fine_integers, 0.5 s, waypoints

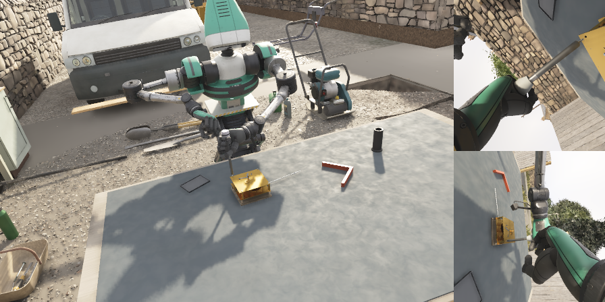R 497 -236 955, 63 -24 -73, 59 76 26, 3, tips 18 34 107, 18 60 108, 6 43 74, -10 41 66, -21 39 60. L 685 -223 970, 87 -50 -3, 50 86 7, 0, tips 35 -65 102, 20 -38 68, 6 -37 68, -9 -32 64, -22 -31 60. Base. Camera 1747 -413 1563, -86 17 -47, 26 96 -14
49660,-23576,95534,8913,22218,146,276,1763,3401,10656,1823,6021,10774,649,4331,7431,-975,4051,6581,-2148,3897,5976,68535,-22340,97029,4738,15453,-3492,0,3512,-6531,10210,1992,-3791,6829,560,-3654,6807,-893,-3205,6365,-2187,-3108,6044,0,0,0

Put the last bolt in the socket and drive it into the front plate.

49690,-26405,97171,12566,23948,-214,249,1763,3428,10663,1777,6054,10781,567,4340,7404,-979,3995,6513,-2146,3956,5922,68495,-22366,97097,4789,15453,-3459,0,3367,-7013,9910,2074,-4392,5725,484,-4259,5707,-1095,-4205,5465,-2251,-4204,4836,-18,32,1
